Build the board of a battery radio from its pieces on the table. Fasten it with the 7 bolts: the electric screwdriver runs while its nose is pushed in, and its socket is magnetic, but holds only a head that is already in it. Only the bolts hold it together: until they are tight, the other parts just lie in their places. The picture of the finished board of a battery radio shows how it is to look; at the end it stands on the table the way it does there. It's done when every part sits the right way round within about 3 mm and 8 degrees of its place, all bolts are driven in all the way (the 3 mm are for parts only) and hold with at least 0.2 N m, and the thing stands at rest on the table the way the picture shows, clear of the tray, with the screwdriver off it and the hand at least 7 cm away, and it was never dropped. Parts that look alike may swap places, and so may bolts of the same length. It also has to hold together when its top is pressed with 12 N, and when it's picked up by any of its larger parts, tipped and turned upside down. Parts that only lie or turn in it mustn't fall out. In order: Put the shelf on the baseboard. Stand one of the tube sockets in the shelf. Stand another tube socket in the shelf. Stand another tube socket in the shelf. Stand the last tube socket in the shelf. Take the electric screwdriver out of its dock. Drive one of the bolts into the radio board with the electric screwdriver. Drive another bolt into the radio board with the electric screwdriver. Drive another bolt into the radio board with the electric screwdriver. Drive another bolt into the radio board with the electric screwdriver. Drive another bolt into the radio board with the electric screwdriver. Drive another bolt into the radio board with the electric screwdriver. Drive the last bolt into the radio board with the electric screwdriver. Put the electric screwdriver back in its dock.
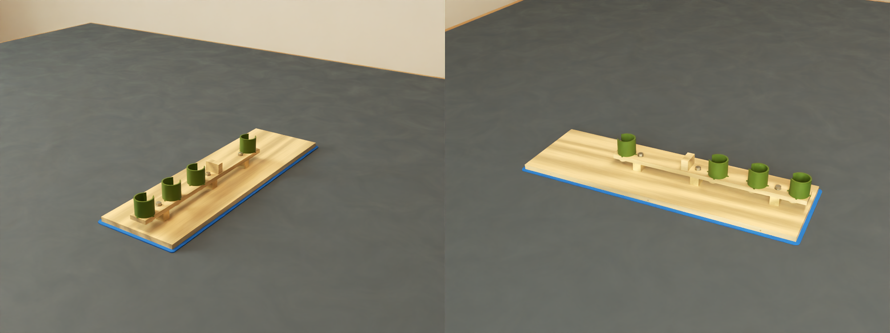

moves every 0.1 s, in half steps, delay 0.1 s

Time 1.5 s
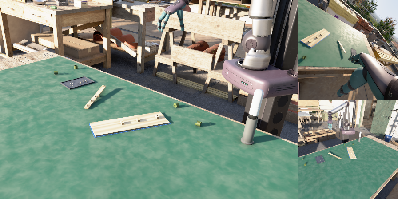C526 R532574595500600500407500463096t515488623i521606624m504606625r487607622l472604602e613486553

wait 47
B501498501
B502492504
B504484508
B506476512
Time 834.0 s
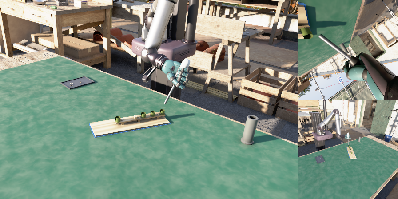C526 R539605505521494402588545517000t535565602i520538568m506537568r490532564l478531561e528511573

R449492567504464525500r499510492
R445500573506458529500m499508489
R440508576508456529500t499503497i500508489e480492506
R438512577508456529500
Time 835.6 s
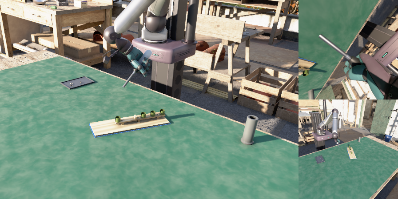C526 R506615550582537457510565575000t535565601i520538568m505537568r491532564l478531561e520510572

R423512569517450520500
R422510567520452521500e503526476
R419510566521452523500
R419510565523454522500
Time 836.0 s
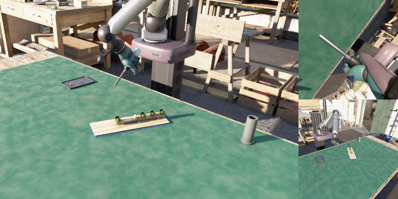C526 R495617562586549482484558580000t535565602i520538568m505537568r491532564l478531561e519514569

R418508560522452520500i501508489r498510491
R416504559523452518500m501508489e507534474
R416500559523452515500
R415498557525452514500l501509488
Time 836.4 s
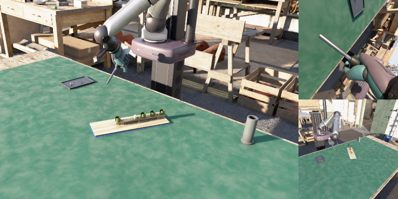C526 R483619572581558509459546579000t535565602i520538568m505537568r491532563l478531561e519518565

R414496556526454516500m500508489
R410494553528452515500
R409492551527454513500
R408490545529452512500t499503499e506544472
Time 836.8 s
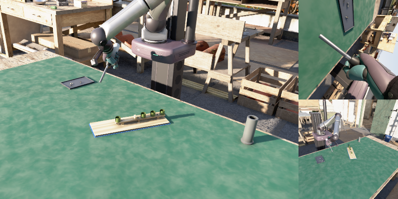C526 R469619582572560535438532571000t535565602i520538568m506537568r490532563l478531561e520523561

R409490542528452510500r499510492
R407488539528452510500
R407486537529454508500
R406486533531454507500
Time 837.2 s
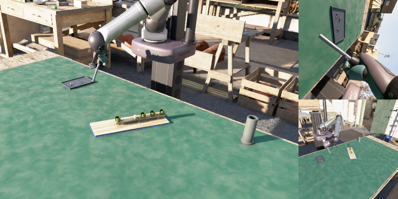C526 R455617589557556560421519558000t535565602i520538568m506537568r491532564l478531561e519529557

R407484530531456507500e504556473
R409484524532456506500
R410482522532456506500
R409484520534454505500i500508489
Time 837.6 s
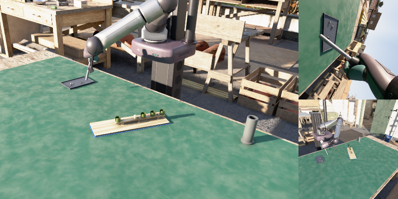C526 R440615595539547579409508540000t535565602i520538568m506537568r491532564l478531561e519537553

R408486518533454503500m499508489
R407490516532456501500t499503498r500510491
R408492514534456500500
R409494511533456499500
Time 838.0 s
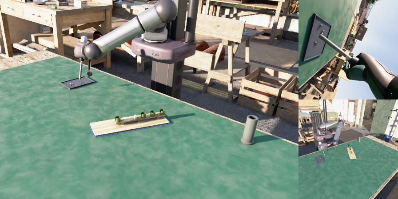C526 R426612598519531593402502519000t535565602i520539568m505537568r491532564l478531561e519546550

R412496507535456498500i501507489m500508489
R414502504532460497500
R421508500531462495500t499503497
R436518499525470496500
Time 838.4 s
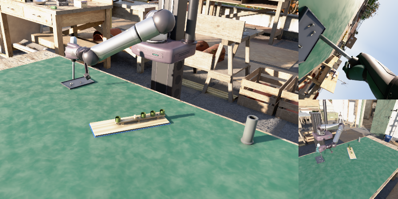C526 R411611599498513599400501498000t535565602i520538568m505537567r491532563l478531561e517557547

R457524500517478498500i502507489r499510492
R476522501
Rt499503499
hold
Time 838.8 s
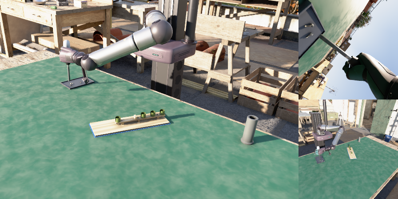C526 R403613599485502599401504485000t535566601i520538567m505537567r491532564l478531561e516567546

R499502503l500508489
hold
R499500503497500499500r498510491
hold
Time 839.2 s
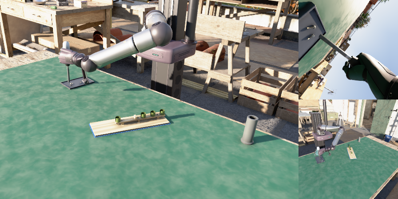C526 R402614599484501599401504484000t535565602i520538568m505537568r491532564l478531561e516568545

hold
R499498503497500499500i501508489
hold
hold
hold
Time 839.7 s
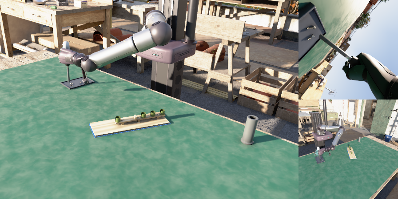C526 R402614599484502599401504484000t535565602i520538568m505537567r490532563l478531561e515568546

Rm501508489
Rr499510492
hold
Rm500508489
hold
hold
hold
hold
Rr500510491
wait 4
Rl501509488
Rm499508489
Rr499510492
Ri500507489
hold
Rr498510491
hold
hold
R503500505i501507489
R506502512497500499500m500508489
R512506519
R509510518
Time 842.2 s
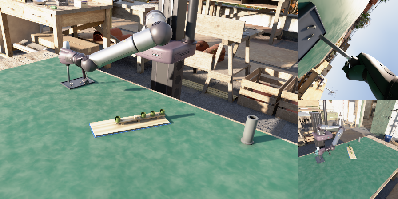C526 R402614599484502599401504484000t535565602i520538568m505537567r490532563l478531561e516568546

R506512512
R503510505i502507489r499510492
R501508502
Rm501508488
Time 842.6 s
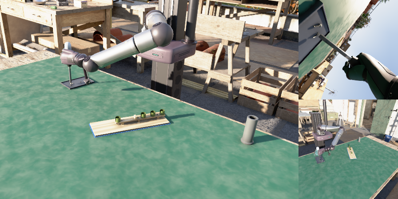C526 R403616601484503599401504484000t535565602i520538568m505537567r491532564l478531561e516569546

R502502504
R505500509497502499500
R508500516l500508489
R513500520497506499500m500508489
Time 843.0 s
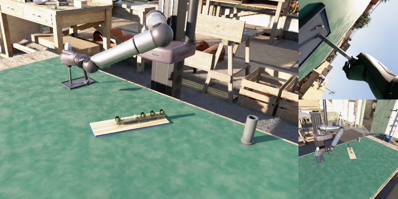C526 R404617601484503599401504484000t535565602i520538567m506537567r491532564l478531561e517569546

R516500523500508500500
R519498524500510500500r500510491
R521498523500510500500i501508489
R523498522500512500500
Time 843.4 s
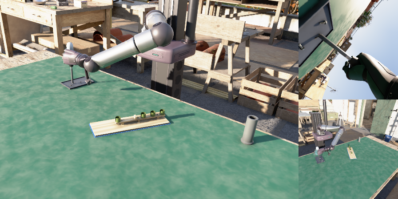C526 R406617604488503599401504487000t535565602i520538567m506537567r491532564l478531561e517569546

R526498520500514500500
R528500519500516500500
R530500518497518499500
R530500518497518499500m499508489r499510492
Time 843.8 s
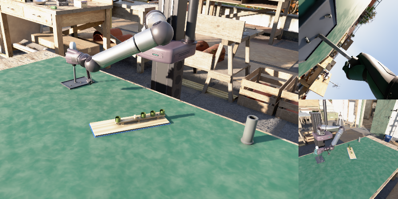C526 R410617607494503600400504494000t535565602i520538567m506537567r491532563l478531561e517567546

R531498516497520499500
R532498515500522500500
R535498516500524500500
R538498512500528500500m500508489r498510491
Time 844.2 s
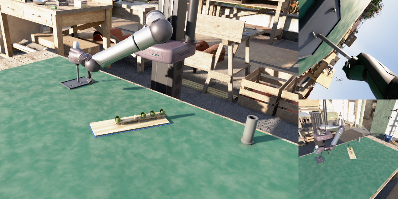C526 R415617609504503600400505504000t535565602i520538567m505537567r491532564l478531561e515565546

R538500512500528500500
R539500509497530499500
R539500507497532499500
R540500504497534499500
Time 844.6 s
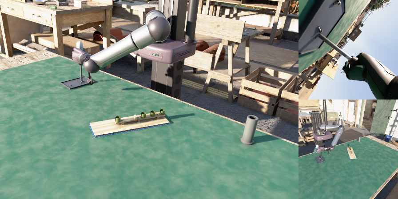C526 R422617611518503598402504518000t535565602i520538567m505537567r490532563l478531561e513563546

R539500502500536500500
R540500499500538500500i501508489
R543500496500540500500
R545500495499544498500
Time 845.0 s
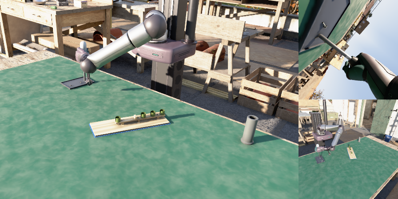C526 R429617611536503593407504536000t535565602i520538567m505537567r490532563l478531561e509561546

R546500492499546498500r499510492
R541500492499546498500l501509488
R537500492500540500500
R528500497500528500500t499503497r500510491
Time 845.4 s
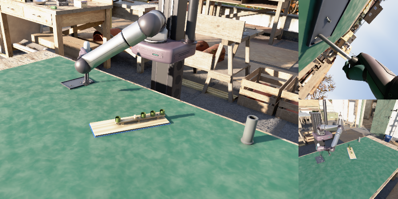C526 R436617609556504583417505556000t535565602i520539567m505537567r491532564l478531561e502560547

R520500499
R516500501
R512500501
R510500502t499502499m501508489
